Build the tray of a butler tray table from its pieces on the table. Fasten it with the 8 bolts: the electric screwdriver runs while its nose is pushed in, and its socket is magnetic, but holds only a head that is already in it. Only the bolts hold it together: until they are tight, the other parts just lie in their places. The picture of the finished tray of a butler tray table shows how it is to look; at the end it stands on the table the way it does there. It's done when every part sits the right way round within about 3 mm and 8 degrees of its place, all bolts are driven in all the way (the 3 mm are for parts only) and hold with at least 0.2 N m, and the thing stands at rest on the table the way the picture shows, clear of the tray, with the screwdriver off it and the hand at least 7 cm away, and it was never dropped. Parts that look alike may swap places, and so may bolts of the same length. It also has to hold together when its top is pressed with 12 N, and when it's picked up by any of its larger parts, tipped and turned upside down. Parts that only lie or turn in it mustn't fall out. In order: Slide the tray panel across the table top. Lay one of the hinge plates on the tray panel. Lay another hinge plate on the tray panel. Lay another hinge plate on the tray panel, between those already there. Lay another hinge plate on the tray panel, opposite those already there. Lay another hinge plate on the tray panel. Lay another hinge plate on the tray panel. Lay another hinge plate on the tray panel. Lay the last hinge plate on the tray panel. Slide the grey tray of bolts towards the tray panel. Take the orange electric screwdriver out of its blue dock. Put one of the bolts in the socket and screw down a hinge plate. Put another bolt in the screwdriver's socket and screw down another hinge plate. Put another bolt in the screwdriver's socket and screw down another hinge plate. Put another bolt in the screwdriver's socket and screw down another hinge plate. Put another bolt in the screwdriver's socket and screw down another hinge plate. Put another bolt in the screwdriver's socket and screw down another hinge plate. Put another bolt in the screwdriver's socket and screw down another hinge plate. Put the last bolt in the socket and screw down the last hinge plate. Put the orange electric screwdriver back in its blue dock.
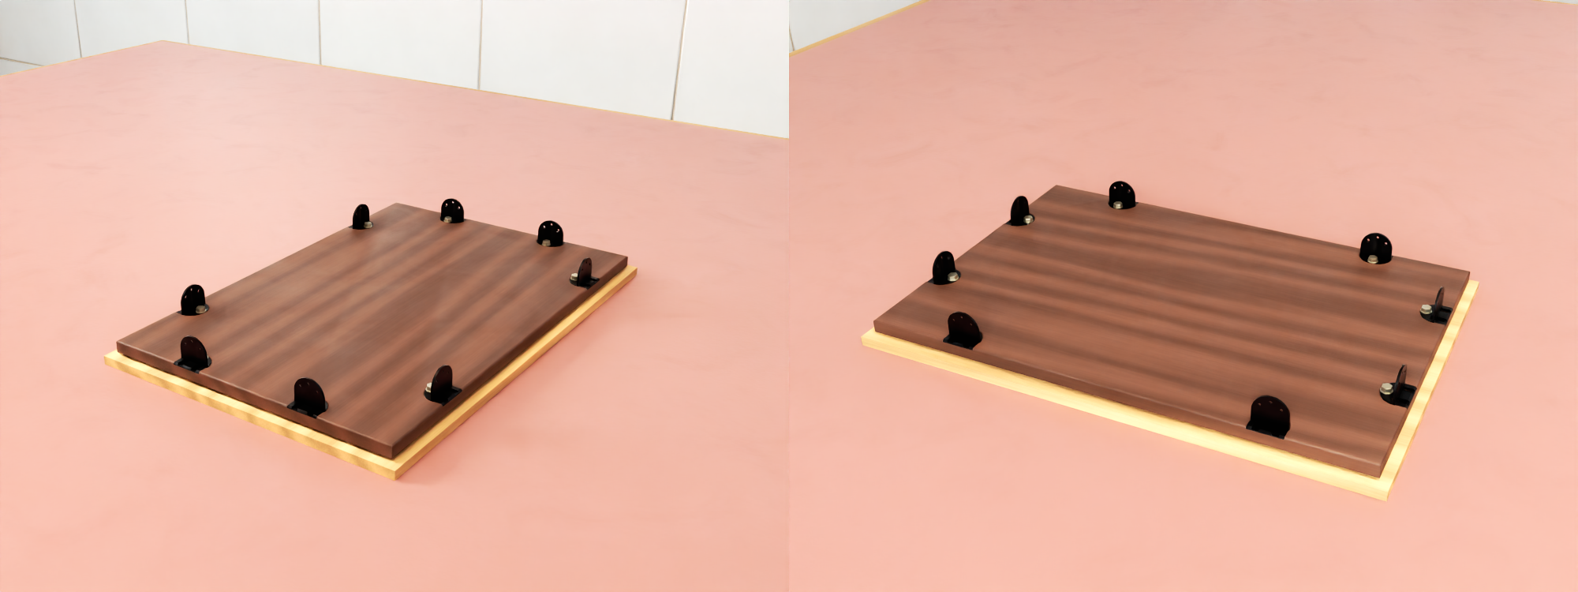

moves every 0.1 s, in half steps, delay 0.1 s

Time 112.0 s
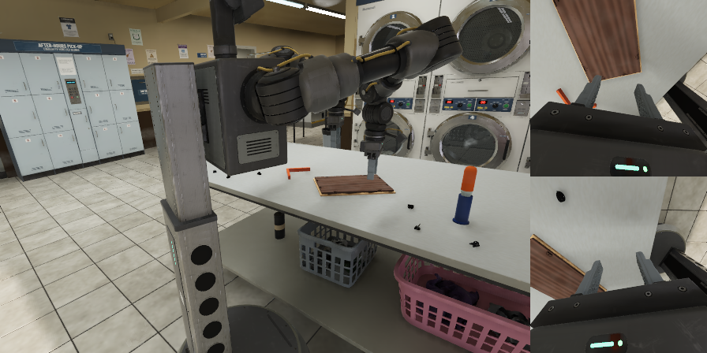C519 R589586487499600499449499414060e599486432 L573573555500600499464499407060e519481575

R489546580502560498500 L522572573502392500500
R487546579502558500500 L522572571502394500500
R485546581502558500500e471548574 L520574571502392500500
R485546579500558500500 L518574572502392498500
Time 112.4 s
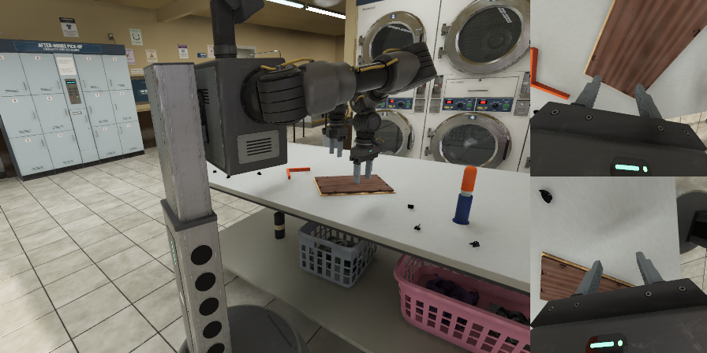C519 R587595504499600500418499442060e595497448 L578588570499600500538500407060e521496579

R483544580500558500500 L518574570502392498500
R480542578500558500500 L519570567502394498500
R483540573502552498500 L520562561502402500500
R486536565502546498500 L516556554500416500500e532562442
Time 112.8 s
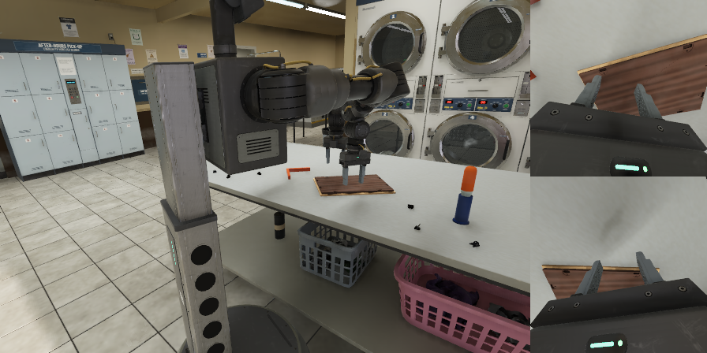C519 R583604520498600499402498480060e587507463 L581603584500600500591500458060e523512576

R490528547502534498500 L513542538500438500500
R492520530500522500500 L510526526502458498500
R499508515500510500500 L507510513502480498500
L503502505
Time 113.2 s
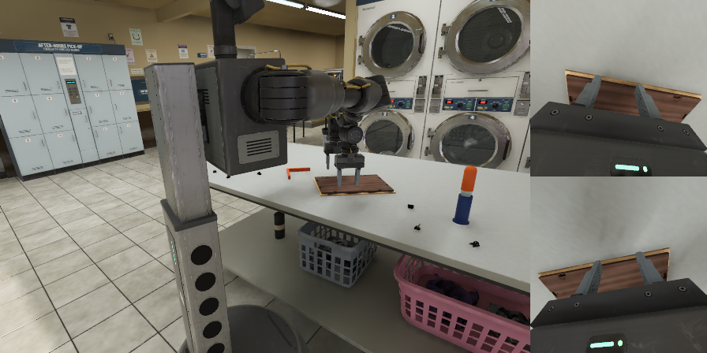C519 R581610528499600500400499501060e579515472 L583611591500600499600500498060e529523565

L504500499502500500500
hold
R500500500
hold
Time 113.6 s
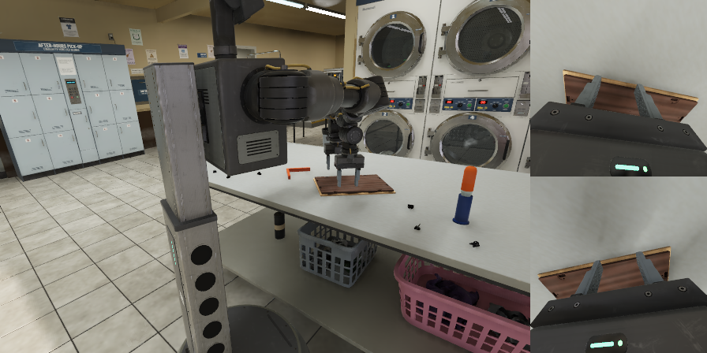C519 R581610529499600500400499502060e579516473 L583611592500600500600500499060e530524563

hold
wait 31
R500502500 L498500500
R500508500 L498504502
R500518500 L498514502
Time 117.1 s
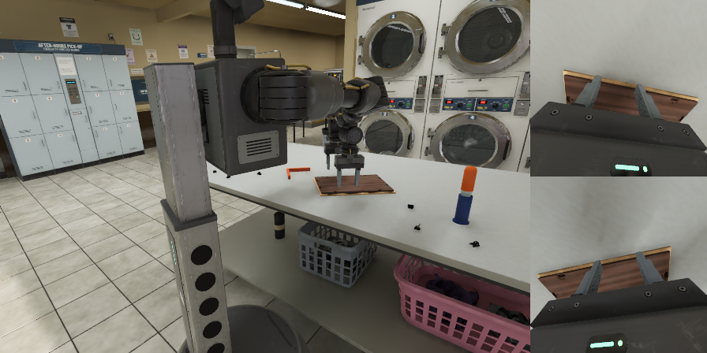C519 R581610529499600500400499501060e579516473 L583611592500600500600500498060e530524564

R500530498502500498500 L498528500
R502538498 L498536500
R502542502 L498538498498500500500
R503538505 L497536497
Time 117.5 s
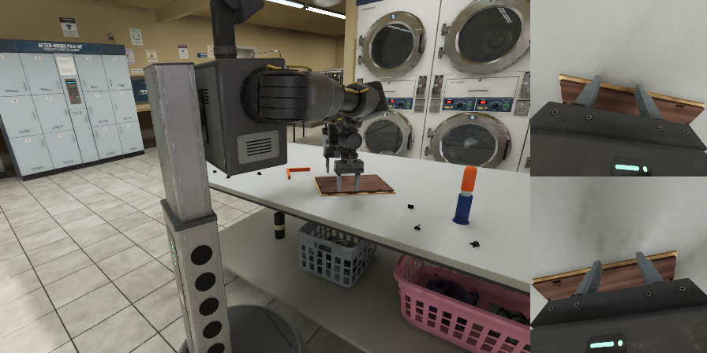C519 R582616529500600500400500502060e578519473 L583617592500600500600500498060e530528562

R499530506 L497528495
R498518511 L500516492
R498508511 L499506488
R500502508 L499500488
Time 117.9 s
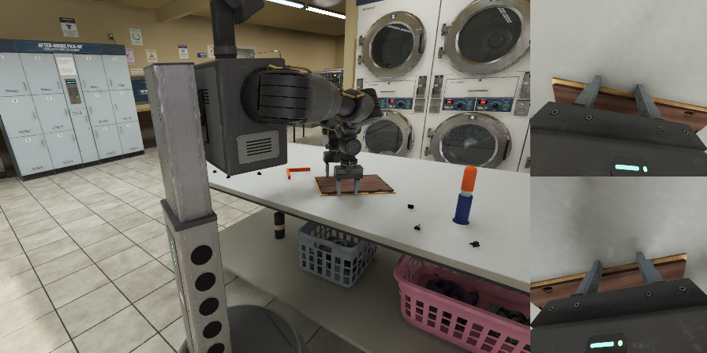C519 R582622530500600500400500502060e575524476 L582622591500600499600500498060e529532560

R500502510 L500498490
hold
hold
L502500489
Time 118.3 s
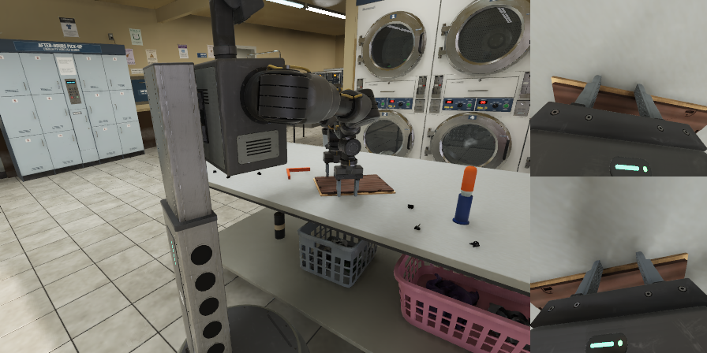C519 R582622530500600499400500502060e573525477 L582622590500600501600500498060e529532561

hold
R500502510504500499500
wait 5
R496502509 L499500488
R493502508504502499500 L499498486496504501500
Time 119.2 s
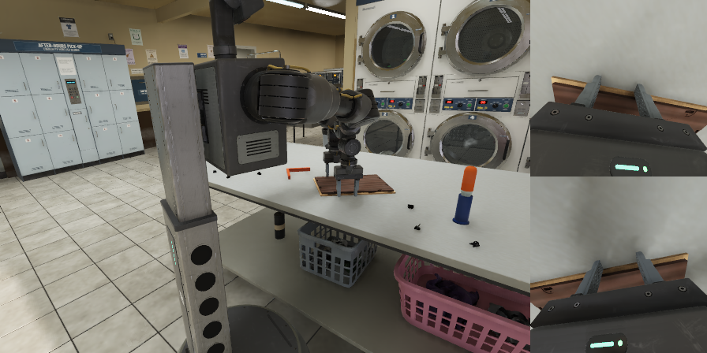C519 R582622530500600499400500502060e573525477 L582622590500600501600500498060e529532560

R484500502504506499500 L494500481496506501500
R476498495502508500500e514492489 L492500473496508501500
R464498487502512500500 L488498466496514501500
R455498483502516502500 L486498462496516501500e479476546
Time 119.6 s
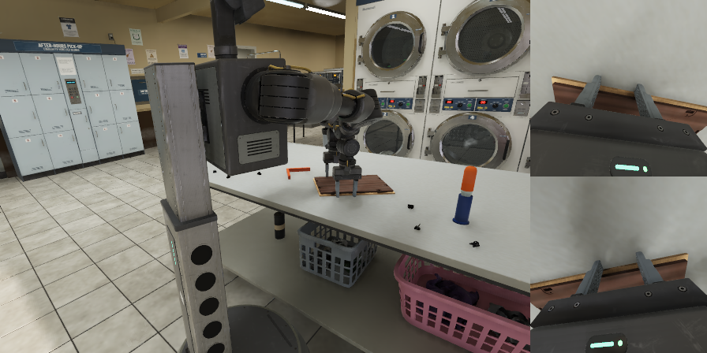C519 R580622529500600499400500504060e575524475 L581622589500600501600500496060e528530564

R446498479504518501500 L484498454496520501500
R443496476504520501500 L482498449496522501500
R441496472502522500500 L482498445496524501500
R439496473502522500500 L480496445494524501500
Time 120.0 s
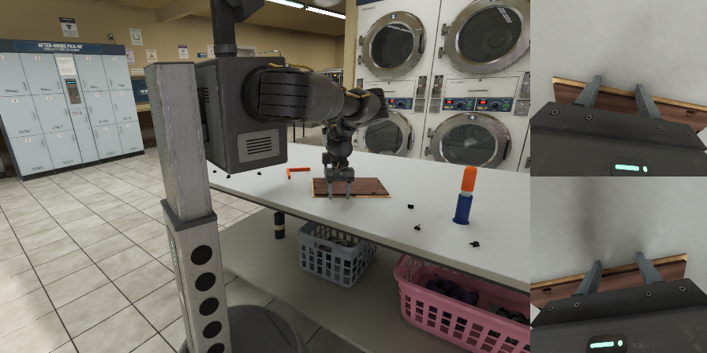C519 R570622524500600500401500515060e579524471 L579622584500600502599500485060e524526573

R444496478504522499500 L480496447494522501500
R449494481504520501500 L482498449494520501500
R455494483502518502500 L485498452496518501500
R465496489502514502500 L487498458496516501500
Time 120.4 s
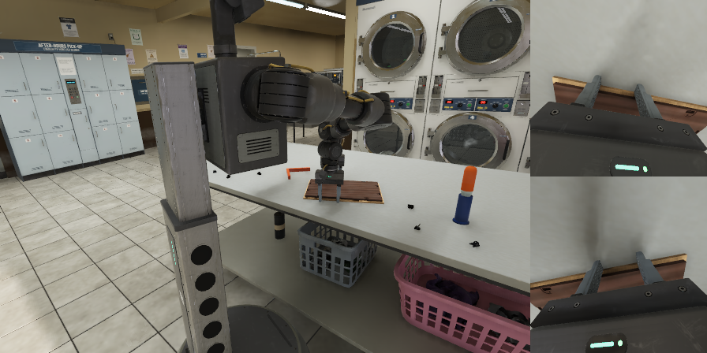C519 R559622518500600499404501528060e581527468 L575621576500600501596501472060e521525577

R474498495504510499500 L490498465496512501500
R484498502504508499500 L492500473494508501500
R493498504 L495500477494506501500
hold
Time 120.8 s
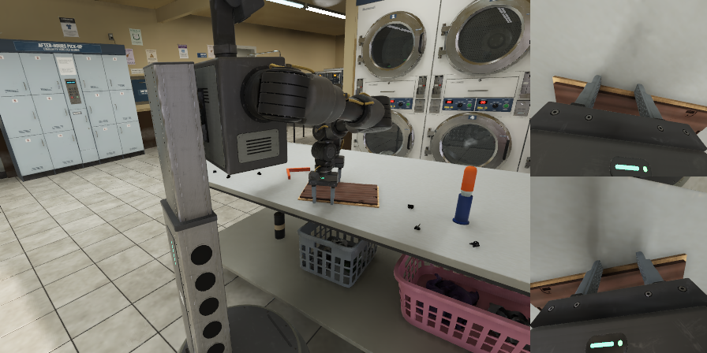C519 R553622514500600499406501535060e581529468 L574621571500600502594501465060e520524578

hold
R502498508
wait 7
R501498506 L497498486
R499496504 L497498488
R498492500 L500494492
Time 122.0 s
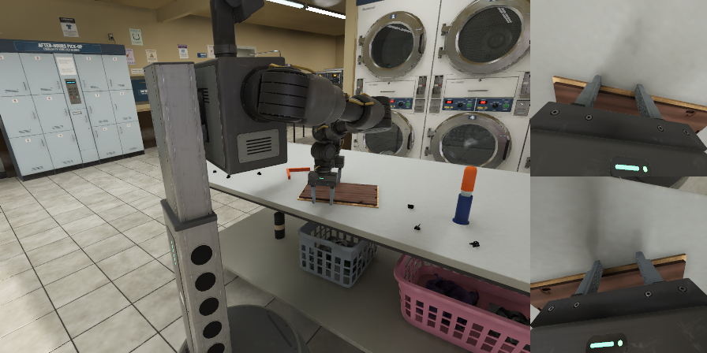C519 R552622514500600499407500536060e581529468 L574621571500600501593501465060e520524578

R499488496 L502490498
R501476494e511472495 L502478502
R498466492e511454502 L502464508
R497456495 L501456506
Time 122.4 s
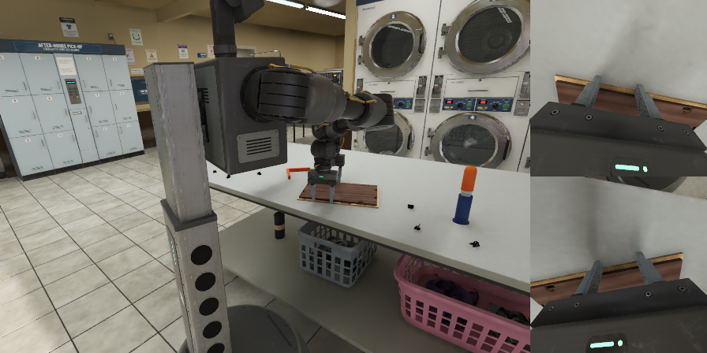C519 R552619513500600500407500536060e582527467 L574618571500600500593500464060e520523579

R498454498 L500456502
R500460500e506466499 L500462500
R500470500 L500474498
R500484498
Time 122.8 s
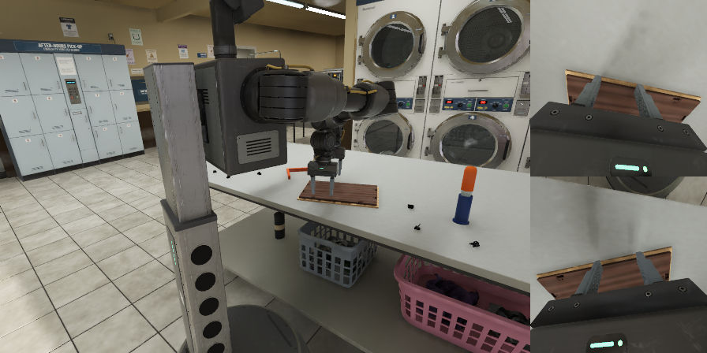C519 R552611513500600501407500536060e583519467 L574610571500600500593500464060e520518581

L500496500
hold
R500500500
hold
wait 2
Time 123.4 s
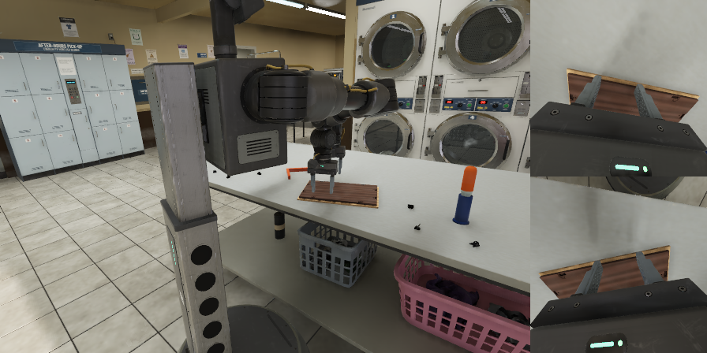C519 R552609513500600500407500536060e583517467 L574609571499600499593500464060e519517581

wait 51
R500500500500500500474
R505500495
R512500487500498500500
R527502474500496500500
R544502458500492500500
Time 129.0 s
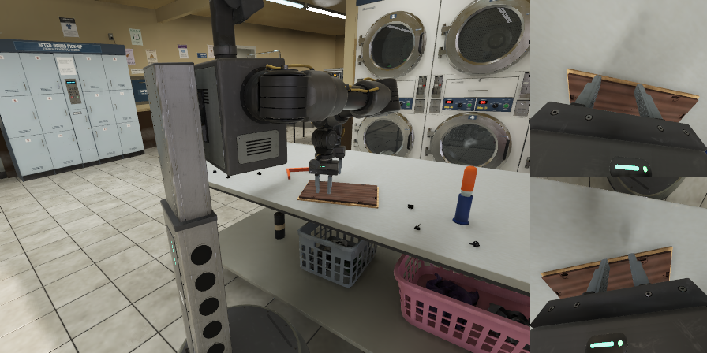C519 R553609511500600500406500535034e584517466 L574609571499600499593500464060e519517581

R561502443500490500500
R574504437500488500500
R579504433500488500500e545488418
R579504431500486500500
